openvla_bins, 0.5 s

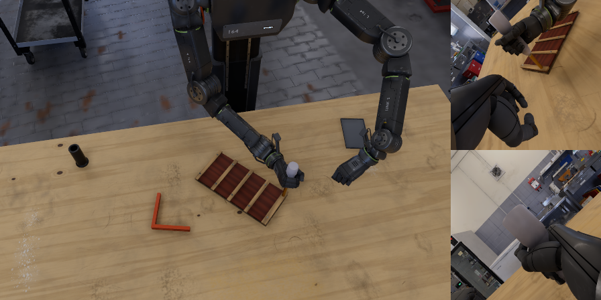R 259 98 1168, 93 27 -23, -36 70 -61, 0, tips 30 55 85, 17 30 59, 5 29 59, -7 26 56, -18 25 54. L 391 95 1227, -1 55 84, 90 -36 24, 4, tips 15 -27 90, 15 -52 92, 5 -36 62, -9 -34 56, -18 -33 50. Base. Camera 1200, 1 -55 -84

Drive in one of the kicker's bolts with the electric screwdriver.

128 129 129 128 128 128 0 128 128 128 128 128 128 128 128 128 128 128 128 128 128 128 128 128 128 128 128 128 14 128 128 128 128 128 128 128 128 128 128 128 128 128 128 128 128 128 128
